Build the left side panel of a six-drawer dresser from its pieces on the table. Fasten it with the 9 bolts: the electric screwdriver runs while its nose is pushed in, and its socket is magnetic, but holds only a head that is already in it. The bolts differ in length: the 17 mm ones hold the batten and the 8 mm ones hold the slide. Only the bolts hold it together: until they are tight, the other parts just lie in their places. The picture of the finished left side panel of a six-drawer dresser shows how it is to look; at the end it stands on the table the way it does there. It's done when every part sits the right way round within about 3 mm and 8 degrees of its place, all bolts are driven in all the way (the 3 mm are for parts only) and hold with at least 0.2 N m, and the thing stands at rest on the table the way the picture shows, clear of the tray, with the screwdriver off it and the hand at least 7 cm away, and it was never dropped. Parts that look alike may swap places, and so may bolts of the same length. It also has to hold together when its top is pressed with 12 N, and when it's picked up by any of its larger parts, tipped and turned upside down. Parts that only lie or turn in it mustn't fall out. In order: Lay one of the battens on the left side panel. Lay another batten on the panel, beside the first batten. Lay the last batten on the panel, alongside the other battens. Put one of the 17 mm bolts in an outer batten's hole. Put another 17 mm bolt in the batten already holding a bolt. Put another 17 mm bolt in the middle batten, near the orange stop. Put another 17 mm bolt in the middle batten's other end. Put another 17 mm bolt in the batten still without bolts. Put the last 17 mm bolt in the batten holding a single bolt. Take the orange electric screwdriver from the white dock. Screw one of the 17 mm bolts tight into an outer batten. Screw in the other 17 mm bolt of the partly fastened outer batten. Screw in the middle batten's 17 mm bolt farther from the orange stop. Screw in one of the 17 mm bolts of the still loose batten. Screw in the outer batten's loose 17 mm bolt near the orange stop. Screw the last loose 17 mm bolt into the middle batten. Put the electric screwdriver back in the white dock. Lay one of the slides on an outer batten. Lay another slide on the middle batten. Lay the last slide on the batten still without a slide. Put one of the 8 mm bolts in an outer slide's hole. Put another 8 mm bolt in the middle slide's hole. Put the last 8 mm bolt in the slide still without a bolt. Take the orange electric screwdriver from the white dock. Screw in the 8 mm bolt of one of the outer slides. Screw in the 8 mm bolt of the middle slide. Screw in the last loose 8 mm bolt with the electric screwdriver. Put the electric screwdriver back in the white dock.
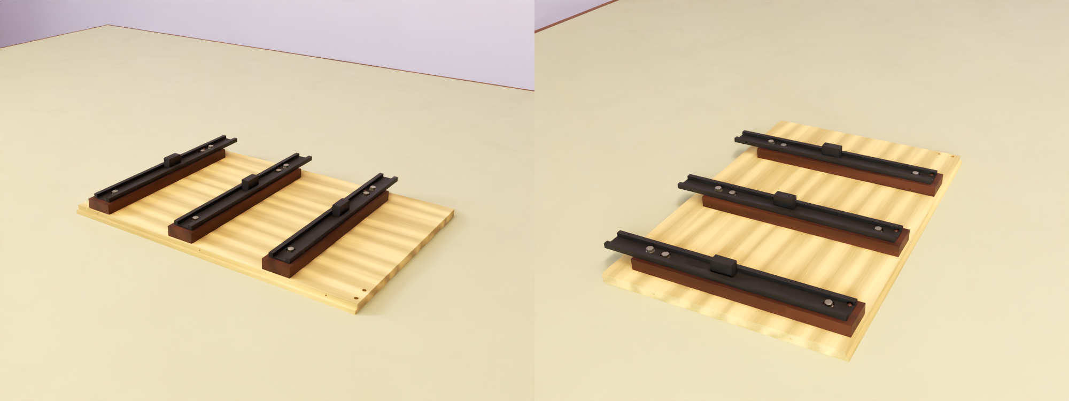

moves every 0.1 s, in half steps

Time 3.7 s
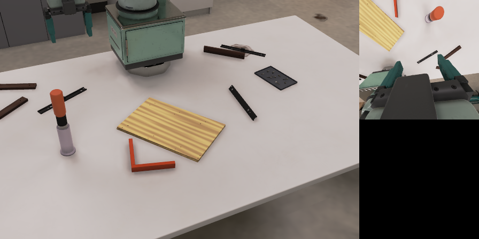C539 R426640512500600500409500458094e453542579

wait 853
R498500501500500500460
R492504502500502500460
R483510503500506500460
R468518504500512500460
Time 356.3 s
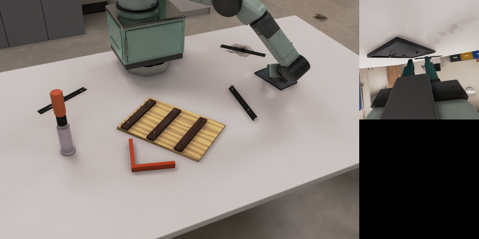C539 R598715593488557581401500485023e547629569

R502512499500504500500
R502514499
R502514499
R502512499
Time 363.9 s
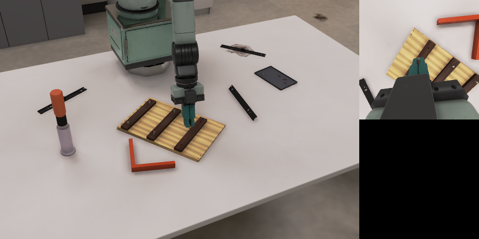C539 R512706493509594468404500474006e498575543

R460524453484500495500
R476522470488500495500
R487518484
R494514494497500499500
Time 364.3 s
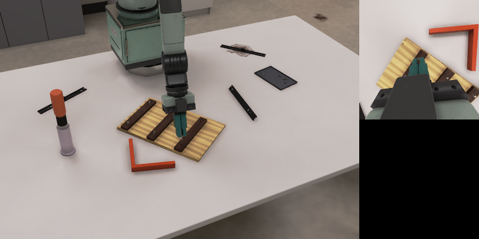C539 R508711487511592462404500473006e491580537

R497510499
hold
hold
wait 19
R500502500
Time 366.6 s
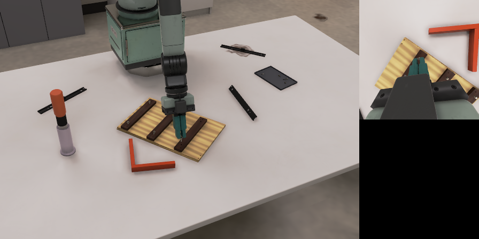C539 R507712487511592461404500473006e490581536

R500504500
R500506500
R500510500
R500512500
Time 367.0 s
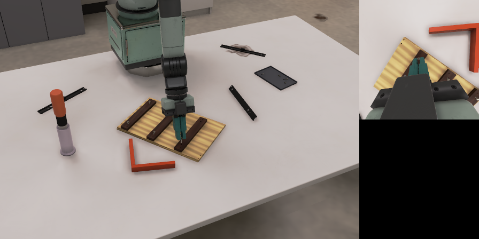C539 R507713487511592461404500473006e491582535

R500510500
R502506499
R502506499
R500504500
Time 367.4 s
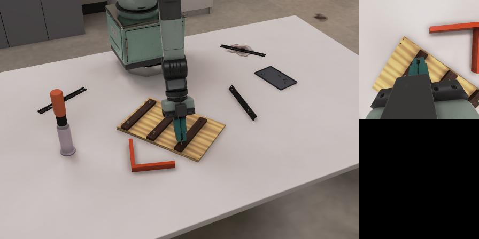C539 R508715487511592462404500473006e491584535

R500502500
R500502500
hold
R500502500
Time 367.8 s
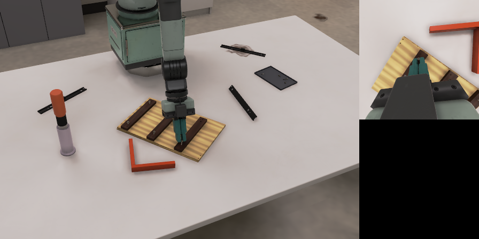C539 R508715487511592461404500473006e491584534

hold
R500500500
hold
hold
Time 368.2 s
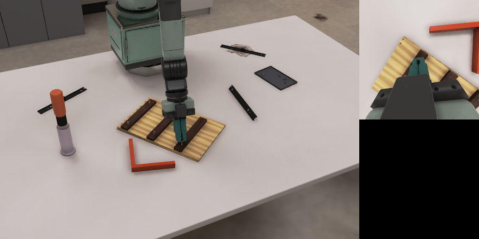C539 R508715487511592462404500473006e491584534

hold
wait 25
R498498501
hold
R497498499
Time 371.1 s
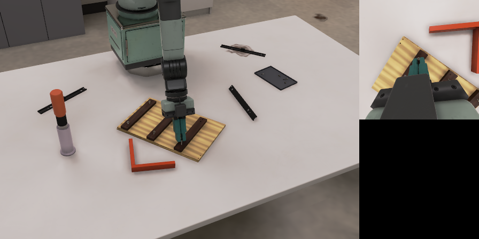C539 R507715487511592461404500473006e491584535

hold
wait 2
R500502500
hold
R500502500
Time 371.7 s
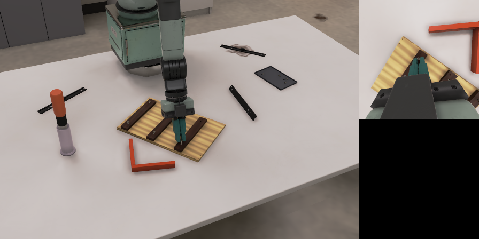C539 R507715487511592461404500473006e490584534

R498502501
hold
R500502500
hold
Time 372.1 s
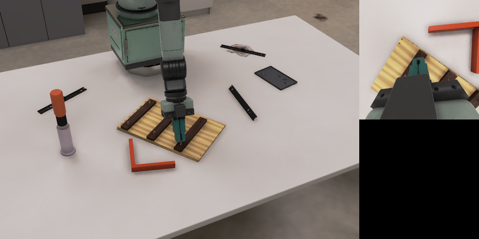C539 R507715487511592461404500473006e490584534

R500500500
hold
hold
hold
hold
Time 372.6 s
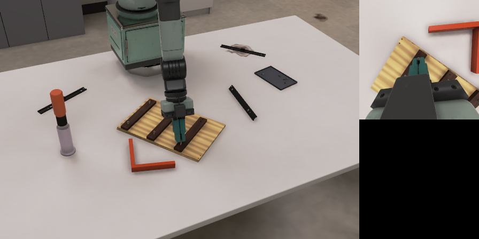C539 R507715487511592461404500473006e490584534

hold
hold
hold
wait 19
R501498502
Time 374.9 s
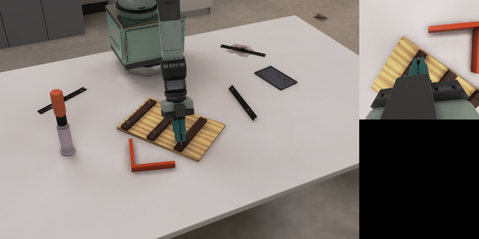C539 R507715487511592461404500473006e490584534

hold
hold
R500498500
R500500500
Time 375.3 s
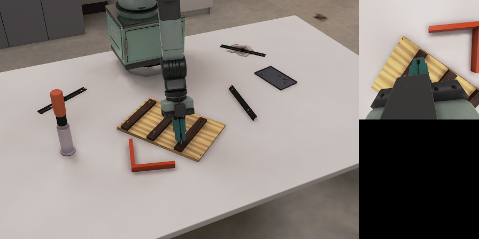C539 R507715487511592461404500473006e490584534

R500502500
hold
R500502500
hold
R500502500
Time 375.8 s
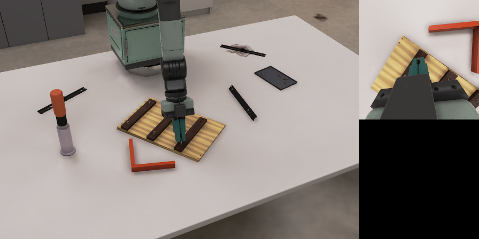C539 R507715487511592462404500473006e490584534

hold
R500502500
hold
R500502500
R500502500
R500504500
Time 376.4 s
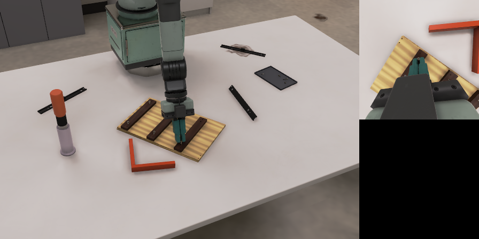C539 R507716487511592462404500473006e490585534

hold
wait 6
R500500500500500500524
hold
hold
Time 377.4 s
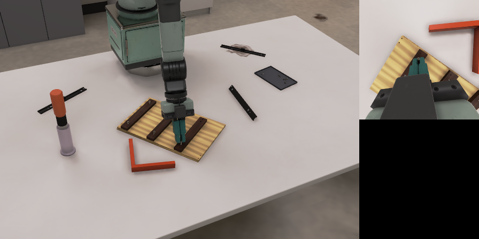C539 R507716487511592461404500473011e490585534

hold
hold
hold
hold
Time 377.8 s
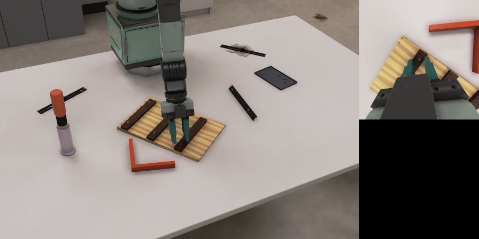C539 R507716487511592462404500473030e490585534

hold
hold
hold
hold
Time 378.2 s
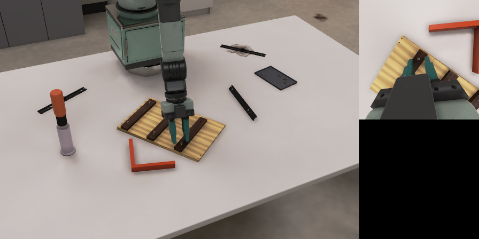C539 R507716487511592462404500473030e490585534

hold
hold
hold
hold
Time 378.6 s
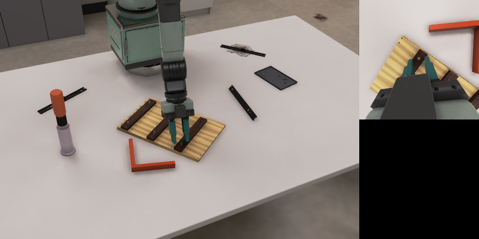C539 R507716487511592462404500473030e490585534

hold
hold
hold
hold
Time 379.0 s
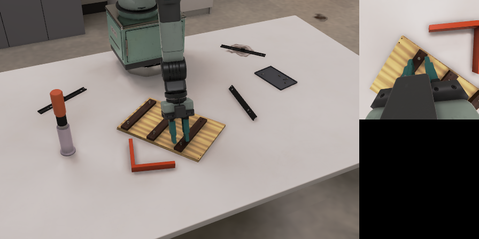C539 R507716487511592462404500473030e490585534

hold
hold
hold
hold
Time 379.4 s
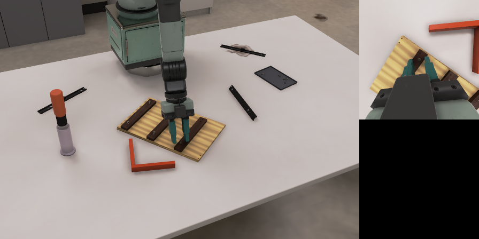C539 R507716487511592462404500473030e490585534

hold
hold
hold
hold
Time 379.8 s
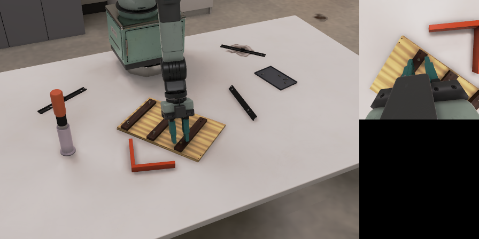C539 R507716487511592462404500473030e490585534

hold
hold
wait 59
R500498500
R500492500
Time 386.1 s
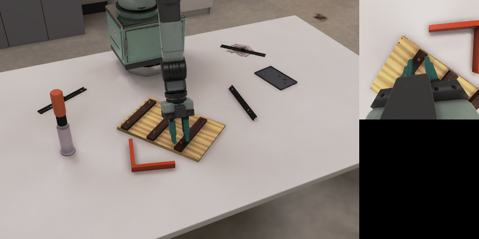C539 R507716487511592461404500473030e490585534

R503486501500498500500
R508478507501496502500
R517472518504492503500
R530468529505488502500
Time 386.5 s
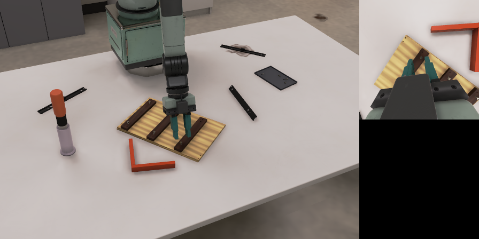C539 R509712489511592463405500470030e492581537

R544470542508482502504
R559476557512476505500
R568480565513472507500
R574484571513470507500
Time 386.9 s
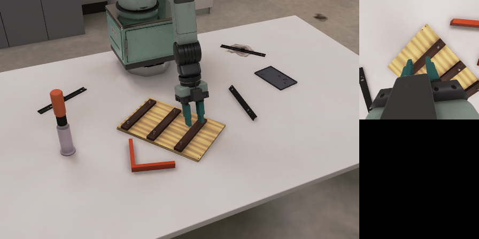C539 R520706500514595472411500455034e498575544

R578488575513468507500
R577492574514468508500
R578496575514468508500
R575498573512470509500
